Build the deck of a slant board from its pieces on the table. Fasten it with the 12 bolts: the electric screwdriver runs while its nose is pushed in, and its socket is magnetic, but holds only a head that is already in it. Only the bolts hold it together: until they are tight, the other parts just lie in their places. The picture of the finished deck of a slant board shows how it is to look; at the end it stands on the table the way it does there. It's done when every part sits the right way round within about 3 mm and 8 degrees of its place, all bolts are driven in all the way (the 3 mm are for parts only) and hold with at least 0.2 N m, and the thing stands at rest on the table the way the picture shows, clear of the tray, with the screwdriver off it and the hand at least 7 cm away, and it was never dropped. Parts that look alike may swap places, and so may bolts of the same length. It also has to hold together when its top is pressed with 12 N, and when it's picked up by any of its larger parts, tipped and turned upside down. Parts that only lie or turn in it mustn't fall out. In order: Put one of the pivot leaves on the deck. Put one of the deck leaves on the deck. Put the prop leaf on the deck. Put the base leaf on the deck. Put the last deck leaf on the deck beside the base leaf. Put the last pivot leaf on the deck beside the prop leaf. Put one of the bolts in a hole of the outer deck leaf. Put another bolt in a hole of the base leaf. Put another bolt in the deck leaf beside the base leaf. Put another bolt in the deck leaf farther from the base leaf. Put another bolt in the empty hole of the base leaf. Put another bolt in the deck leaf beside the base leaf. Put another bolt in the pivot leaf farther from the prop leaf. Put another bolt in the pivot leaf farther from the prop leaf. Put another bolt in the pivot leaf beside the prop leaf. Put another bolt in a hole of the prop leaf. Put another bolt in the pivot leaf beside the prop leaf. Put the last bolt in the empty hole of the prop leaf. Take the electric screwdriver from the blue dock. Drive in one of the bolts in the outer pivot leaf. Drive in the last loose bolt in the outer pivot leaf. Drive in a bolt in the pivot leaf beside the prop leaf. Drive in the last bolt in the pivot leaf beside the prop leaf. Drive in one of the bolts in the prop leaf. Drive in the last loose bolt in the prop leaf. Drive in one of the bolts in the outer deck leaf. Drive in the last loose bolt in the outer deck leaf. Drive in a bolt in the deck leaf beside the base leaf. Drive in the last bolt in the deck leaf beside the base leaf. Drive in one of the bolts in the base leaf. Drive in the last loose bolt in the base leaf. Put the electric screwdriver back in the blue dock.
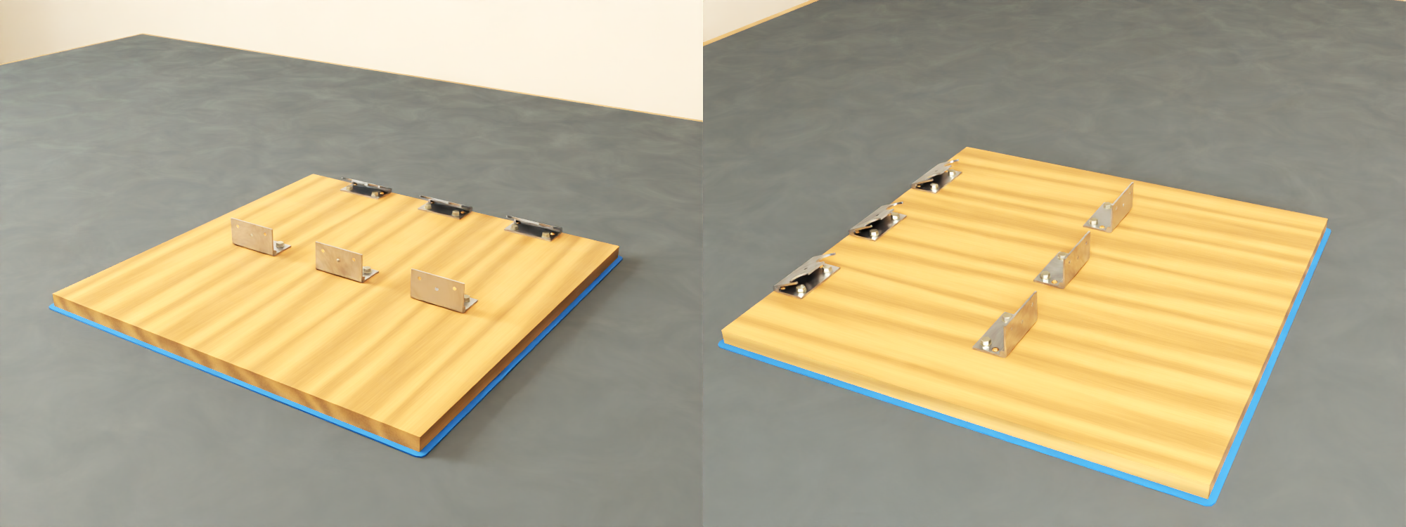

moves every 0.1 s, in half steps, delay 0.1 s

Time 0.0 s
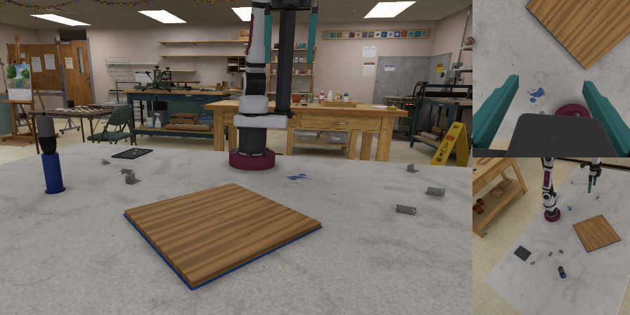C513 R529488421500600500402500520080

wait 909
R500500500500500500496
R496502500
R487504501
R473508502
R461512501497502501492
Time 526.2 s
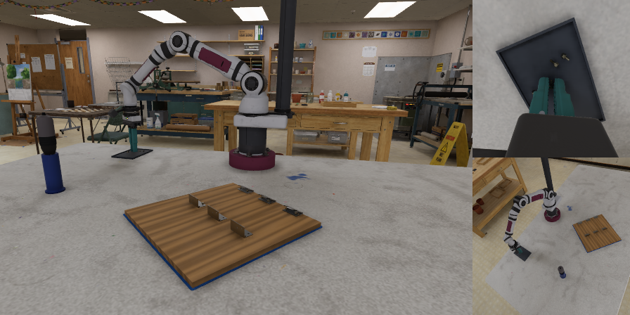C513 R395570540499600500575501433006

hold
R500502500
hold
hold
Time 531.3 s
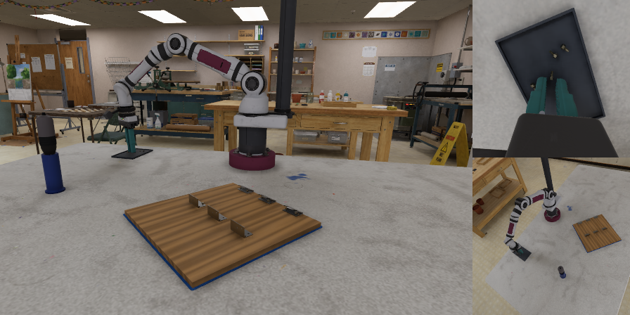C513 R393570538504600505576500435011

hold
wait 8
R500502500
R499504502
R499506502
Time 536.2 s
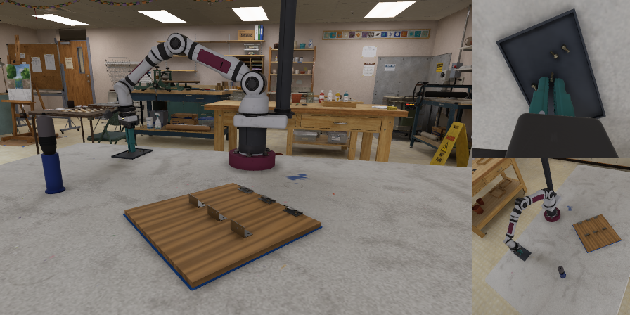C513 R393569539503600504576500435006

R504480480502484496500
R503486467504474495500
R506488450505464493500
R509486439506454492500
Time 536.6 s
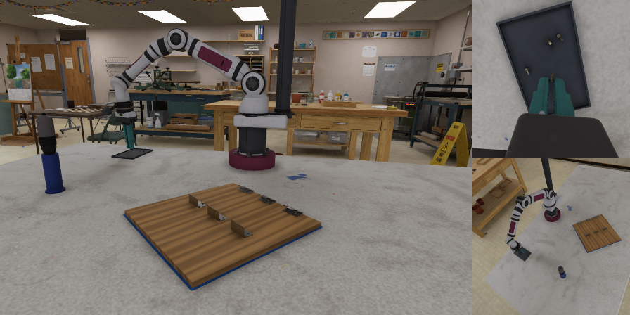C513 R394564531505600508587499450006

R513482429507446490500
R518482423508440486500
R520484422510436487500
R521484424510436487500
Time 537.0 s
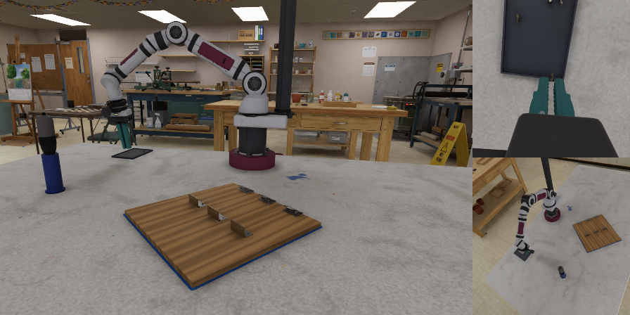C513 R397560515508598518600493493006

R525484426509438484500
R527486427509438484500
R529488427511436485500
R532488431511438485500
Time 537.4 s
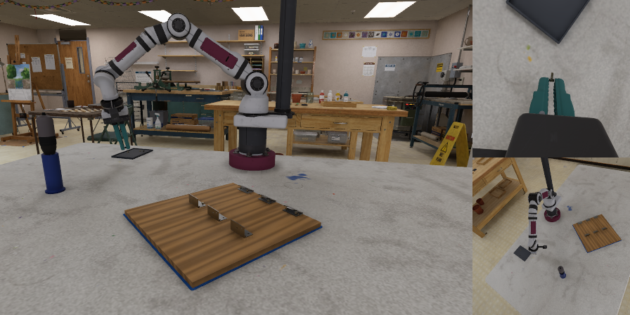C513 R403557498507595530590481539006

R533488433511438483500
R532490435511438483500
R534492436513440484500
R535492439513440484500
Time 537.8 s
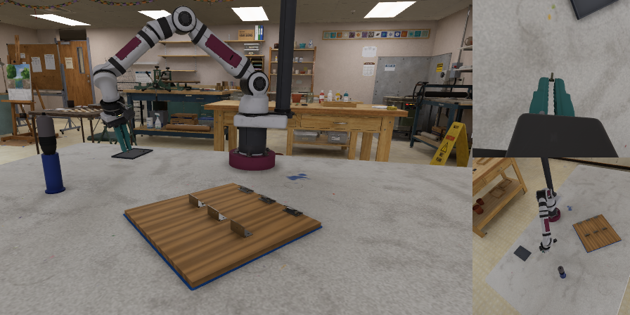C513 R410555484500591541560467573006

R536492441516440483500
R536492441516440483500
R536494441516440483500
R538494442518440484500
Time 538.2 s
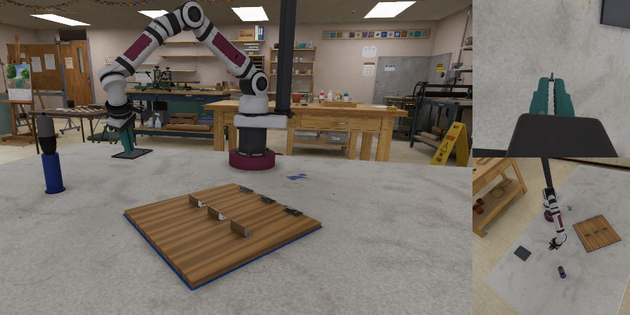C513 R418553471490586550517452586006

R537496444520440484500
R536496446522440483500
R538496447522442483500
R540498447521442485500
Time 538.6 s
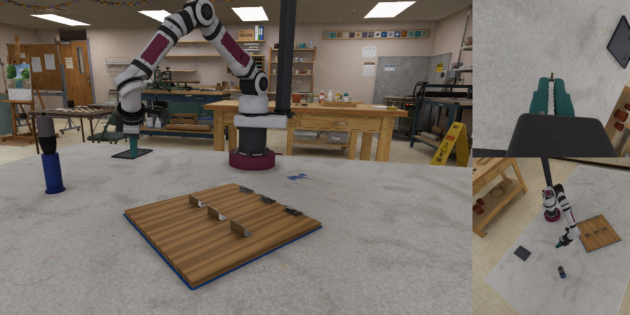C513 R426552458475579556472439574006

R540498447523442486500
R541498445526442485500
R542500446528442486500
R542502448529444488500
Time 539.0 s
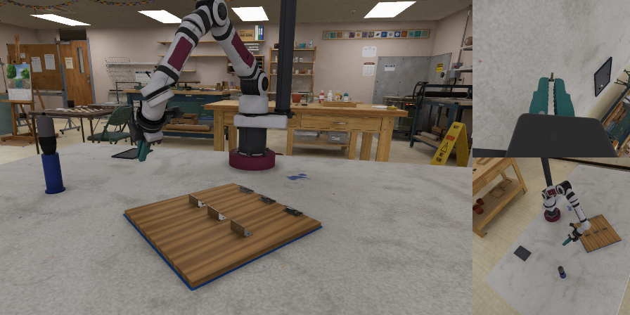C513 R435551447457571556439432540006

R542502448529444488500
R543504449531444489500
R544504447532444492500
R547506446532444492500
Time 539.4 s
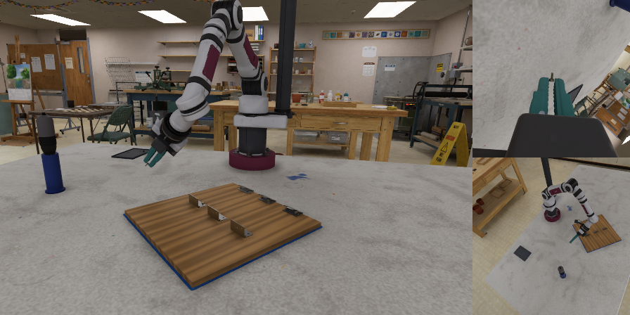C513 R443552436442564550426432500006

R546506448533446494500
R546506448534446497500
R550508448536446498500
R555508447538446499500
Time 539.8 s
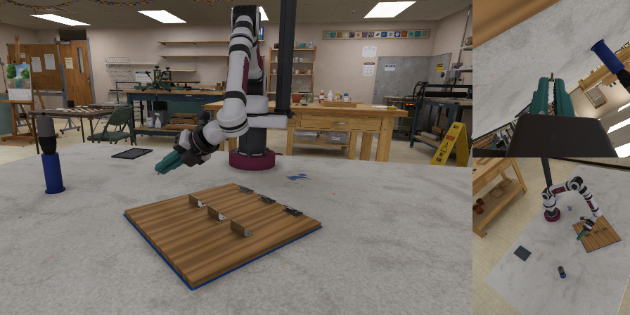C513 R455553423423553536437444447006

R558508446537446500500
R559510447538448503500
R563510449539448506500
R565512449538448507500
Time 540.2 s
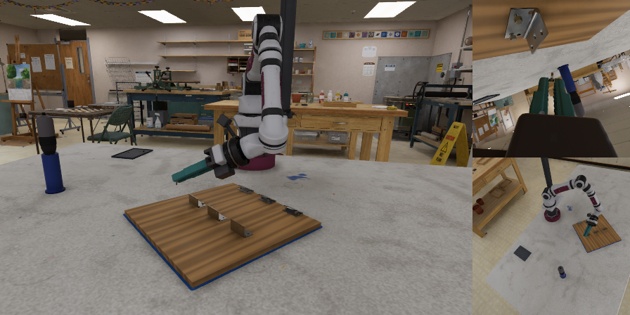C513 R468555411411543517466464413006

R567514450538450507500
R567516455535454509500
R559514462530460511500
R549514471526466511500
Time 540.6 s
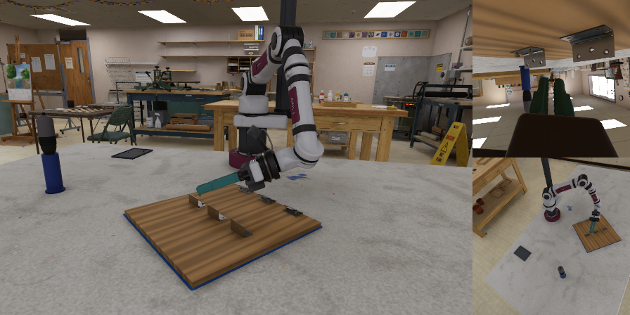C513 R483558401406535495501489401006

R539514480518474508500
R528514486511484505500
R515516491506492502500
R504518495503496499500
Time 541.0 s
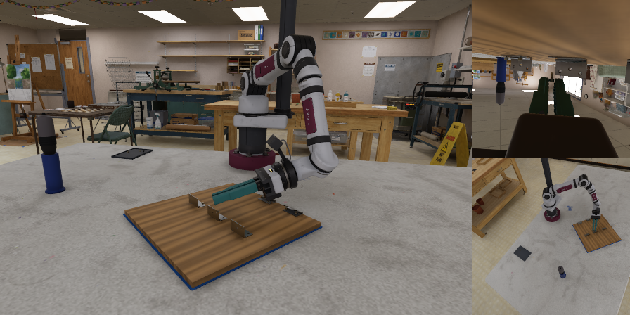C513 R489561398406531486515500401006

R501516498
R500510500
R500504500500500500500
hold
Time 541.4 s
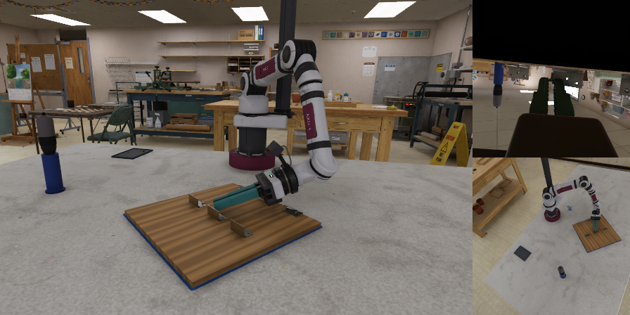C513 R489564398406532485516500401006

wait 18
R500502500503500499500
R500502500505500498500
R500502500505500498500
R500504500
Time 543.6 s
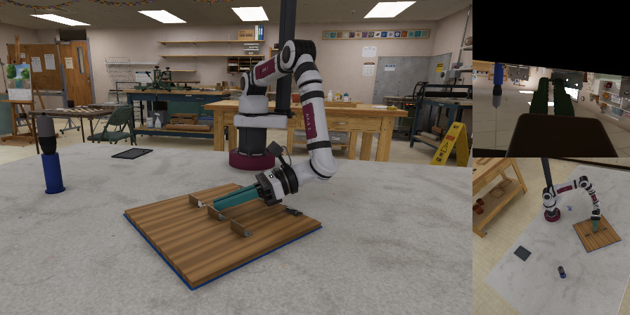C513 R489564398407533486516503401006

hold
hold
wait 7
R500502500
hold
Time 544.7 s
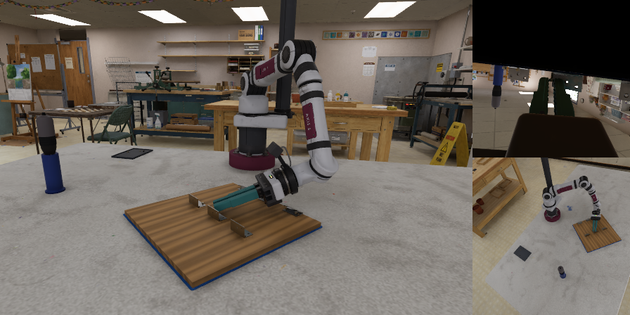C513 R489565398407533486516503401006

R500504500
R500504500
R500504500
R500504500
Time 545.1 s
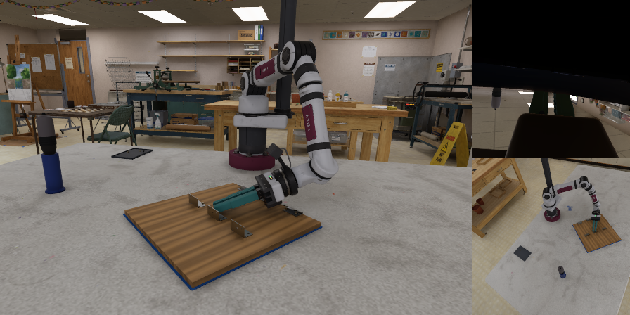C513 R489565398407533486516503401006

R500504500
R500504500
hold
hold
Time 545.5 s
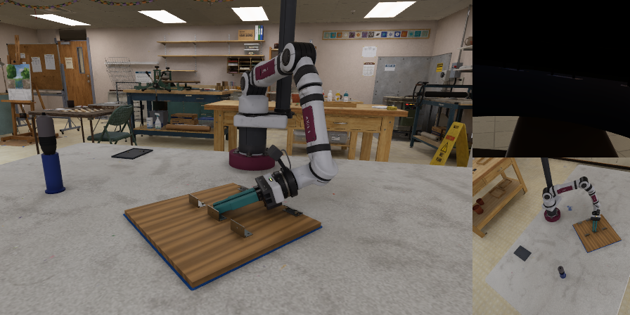C513 R489566398407533486516503401006

hold
hold
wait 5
R500502500500500500505
hold
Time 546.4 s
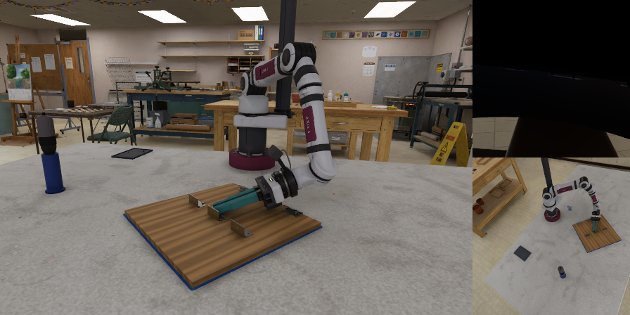C513 R489566398407533486516503401009

hold
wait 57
R500498500
R500492500
R500486500
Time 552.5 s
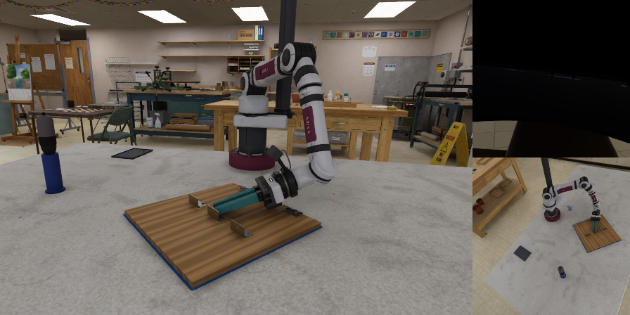C513 R489566398407533486516503401011

R497480501
R491476505501502498500
R481476509497506497500
R467480516493510495500
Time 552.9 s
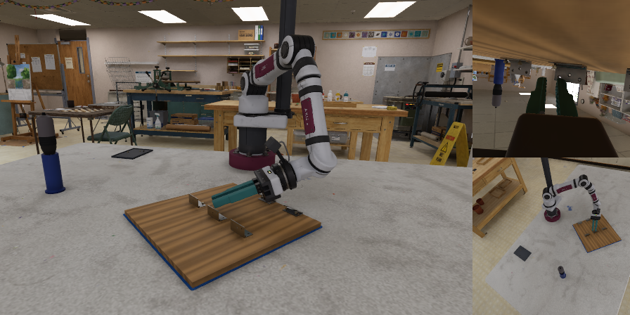C513 R487561399407535488514502401011

R450484525490516493500
R436484534486520492500
R425484544485522489500
R417484552484526487500
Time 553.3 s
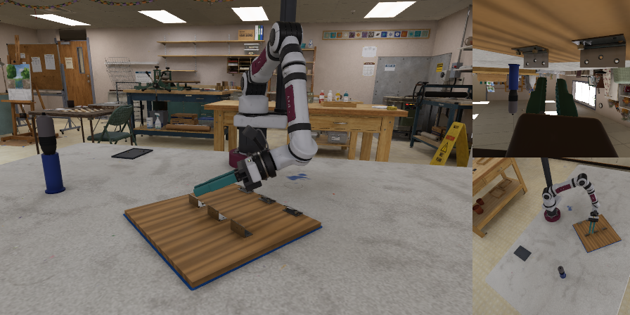C513 R474557406409540496501492400011

R416484560482528486500
R416482564480530485500
R419484568480530485500
R420486570479530487500
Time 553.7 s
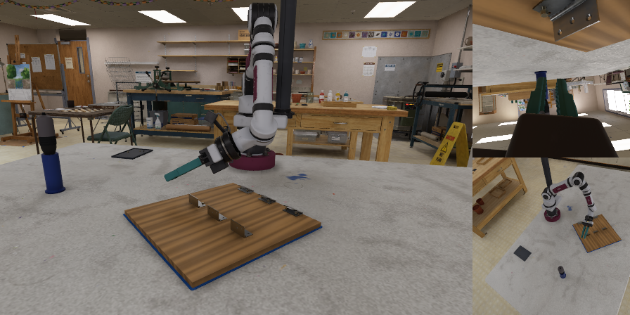C513 R455554420414551508478479405011

R423488574479530487500
R426490577480530485500
R428492578480530485500
R430494579480530485500
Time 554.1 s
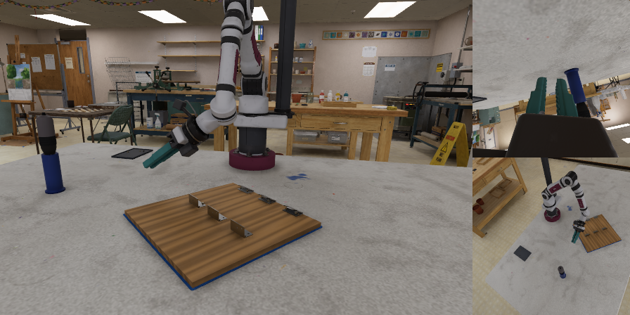C513 R441552434422561516458469415011

R431496581480530485500
R433498582480530485500
R434500583482530486500
R438500585482530486500
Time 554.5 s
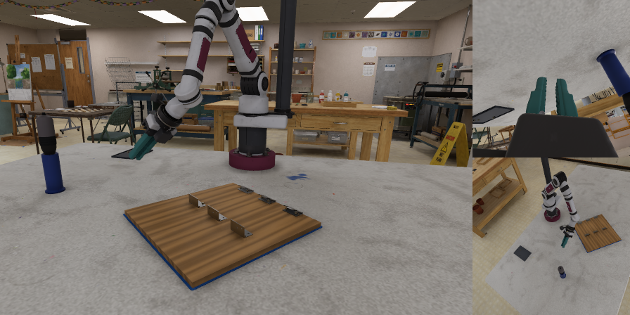C513 R424552455436574522434463434011

R439502587480530485500
R441504588482530486500
R445504589481528488500
R446506590481526488500
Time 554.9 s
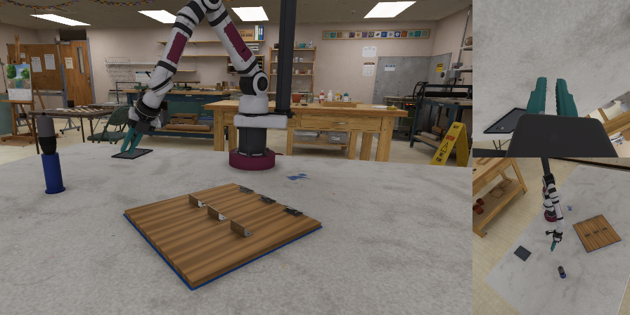C513 R412553474451584523418464456011

R449508589484526487500
R449510589484526487500
R453510591483526489500
R455512590485526489500
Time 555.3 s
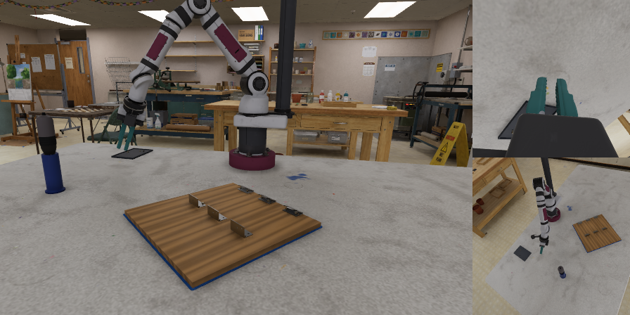C513 R401555494464591519408468478011

R458514593485524489500
R461514597485524489500
R465514598486524487500
R471518599486522487500
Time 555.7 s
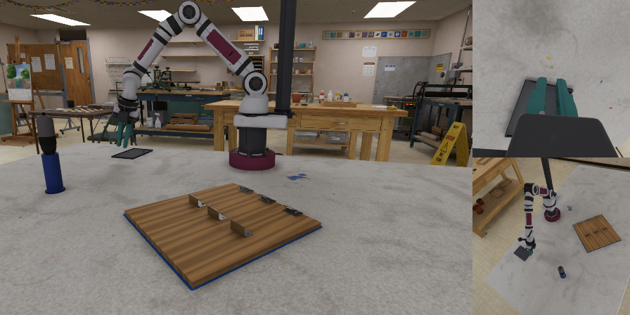C513 R394558514476596513403476499011

R476520596485522489500
R480518594487520490500
R485516583491518492500
R490514570492516494500
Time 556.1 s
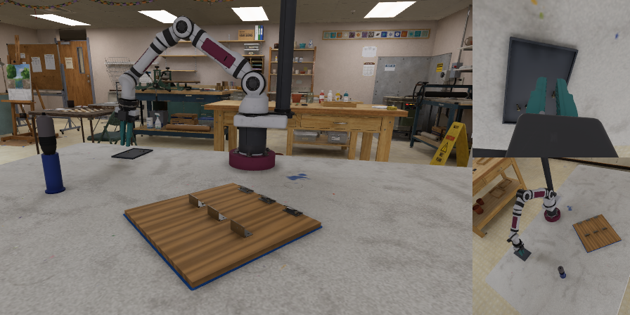C513 R390562534486599505402485516011

R493514553493510495500
R495516537495506496500
R498518521498504499500
R499520508
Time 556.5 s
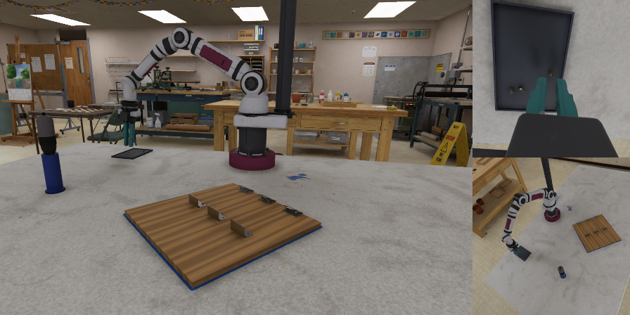C513 R389565543489599501403489522011

R499516502
R500512500
hold
R500502500
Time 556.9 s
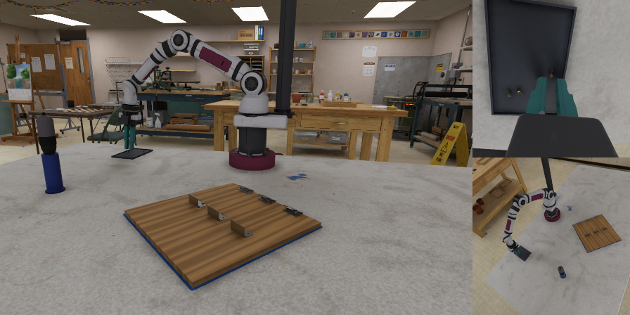C513 R389568543488599502403488522011

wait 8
R500502500
R499504502497500501500
R499506502
R499508502
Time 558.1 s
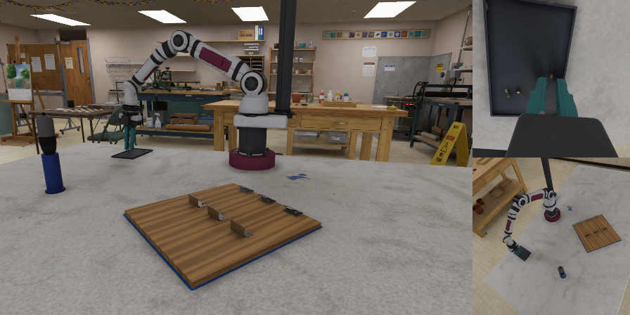C513 R389569543488599501403488522011

R500508500
R500506500
R500504500
hold
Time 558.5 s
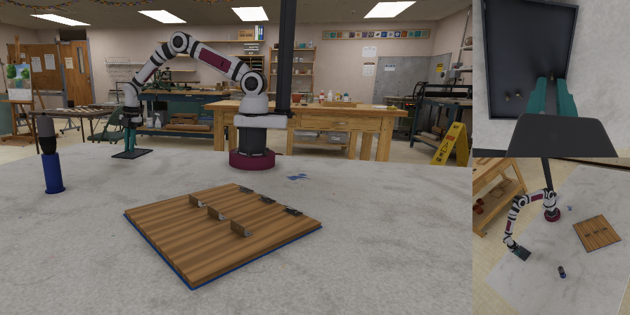C513 R389571543488599501403488522011

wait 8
R500500500500500500497
hold
hold
R500500500500500500497
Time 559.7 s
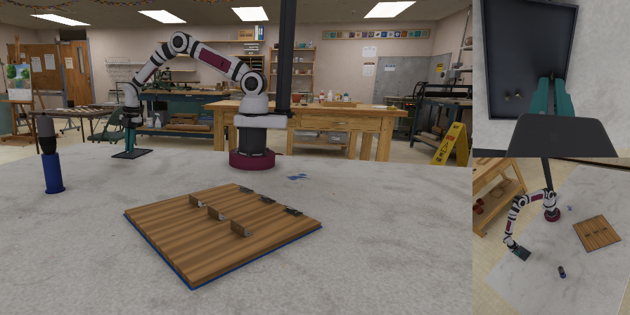C513 R389571543488599501403488522007

hold
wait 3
R500500500500500500508
hold
hold
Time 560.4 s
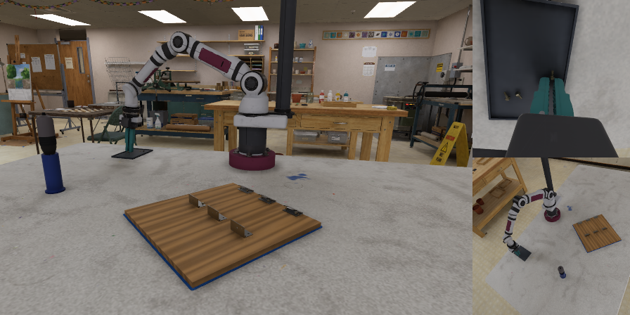C513 R389571543488599501403488522005

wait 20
R500494500
R500488500
R499482497
R499476491
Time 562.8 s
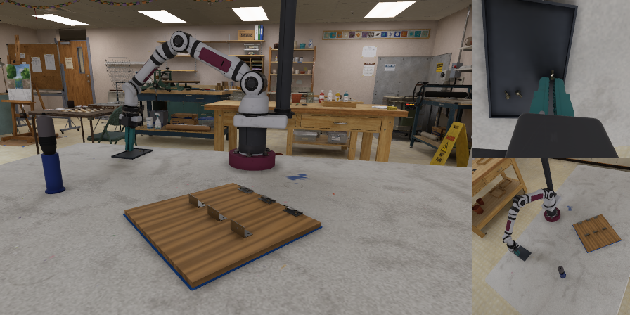C513 R388569543488599501403488522005

R502478479504496502500
R504484465505492504500
R503486447507490505500
R504486430510488507500
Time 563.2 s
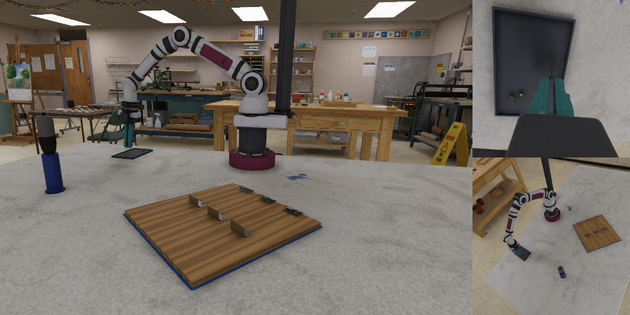C513 R389565539486599503403486519005

R507484416511484509500
R512482405513480510500
R516482400513480510500
R519484399512480512500
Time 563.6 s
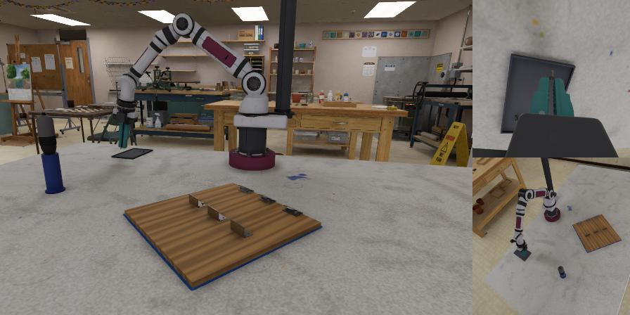C513 R391561518477597511403477504005

R524484402512478512500
R529482401515478511500
R531484402515478511500
R535486402515478511500
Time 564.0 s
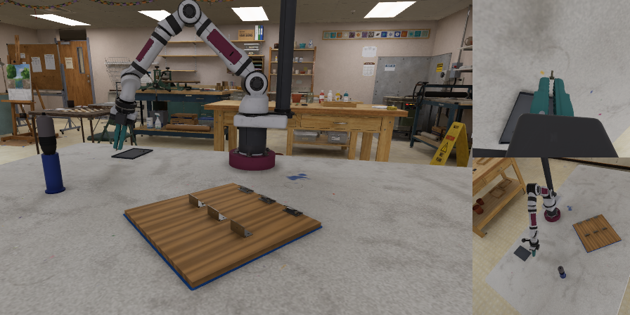C513 R396557497466592518406468485005

R539488403514478513500
R541488404514476513500
R544490406517476511500
R549492410516478513500
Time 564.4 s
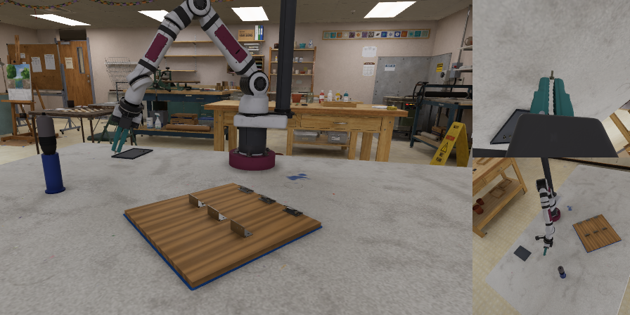C513 R404554475454586522414462465005

R551494411516476513500
R551492411517476511500
R555492412516476513500
R556494413516476513500
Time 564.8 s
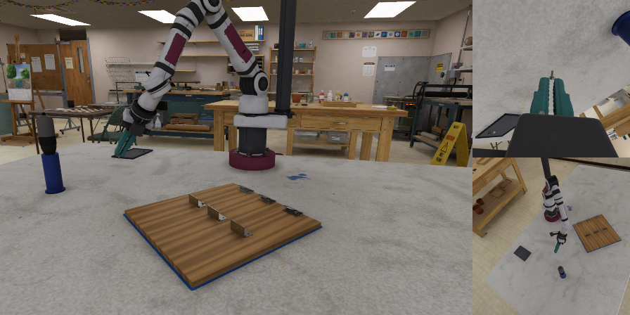C513 R416552455441577523426460446005

R558496414518476514500
R562498415519476512500
R563500418518476514500
R565502419518474514500
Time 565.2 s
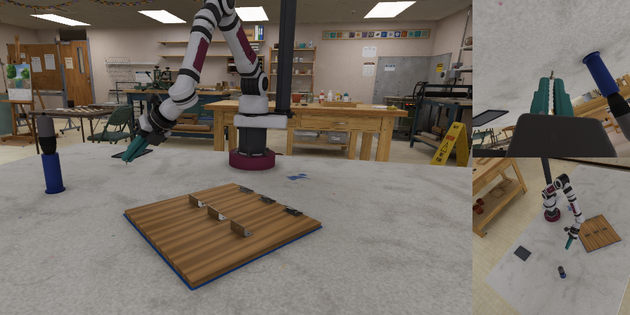C513 R429551437429567521442462428005

R567504420518474514500
R569504420516476513500
R572506422517476511500
R577508426519476512500
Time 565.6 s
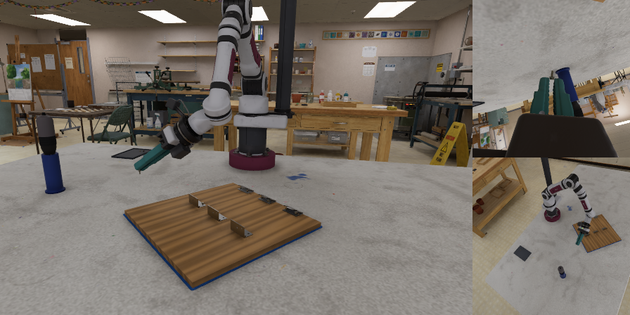C513 R444551419419557515461467414005

R580508430518476514500
R583510433516476513500
R584512436516476513500
R585514438516476513500
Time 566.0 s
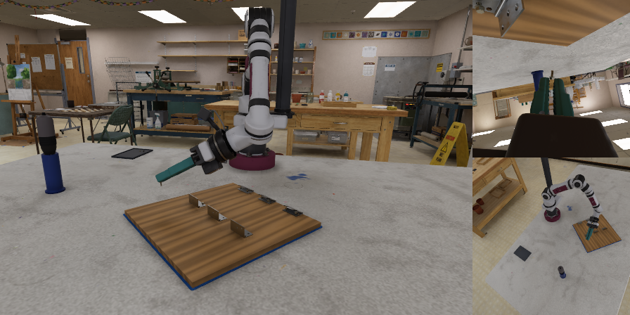C513 R462553403412546507480476405005

R588514442517476511500
R591512445517478511500
R591514450516478513500
R589516455514478513500
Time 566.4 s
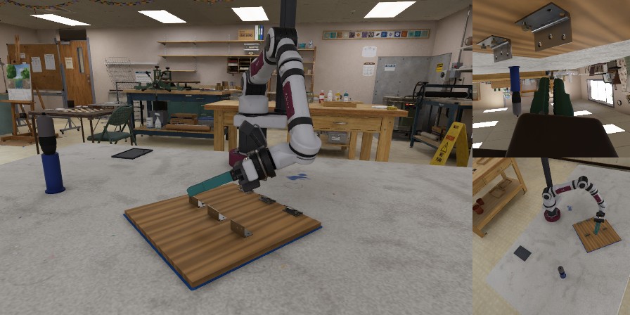C513 R482555391407537497498487401005

R581514463513480510500
R569514471512484507500
R552514481508488506500
R536514487507492505500
